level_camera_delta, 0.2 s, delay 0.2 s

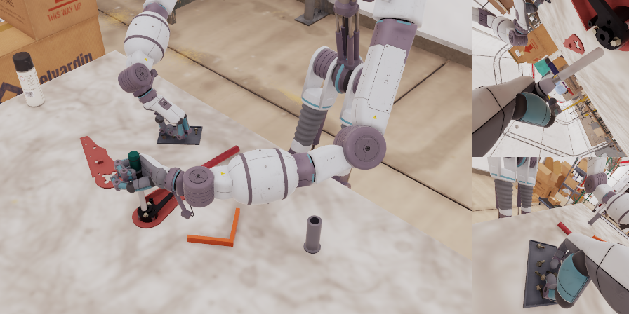R -244 1204 1473, 0 100 0, 88 0 -48, 5, tips 24 40 133, 26 76 136, 9 54 92. L -367 1000 1055, -96 -3 -29, 29 5 -96, 0, tips 48 -77 128, 31 -51 80, 8 -50 80. Base. Camera 1970, -2 66 75, 100 3 0

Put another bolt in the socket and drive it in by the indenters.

R500503500500500500501t500500500i500500500m500500500 L500500500500500499500t499498498i500493494m500500499 B500500500
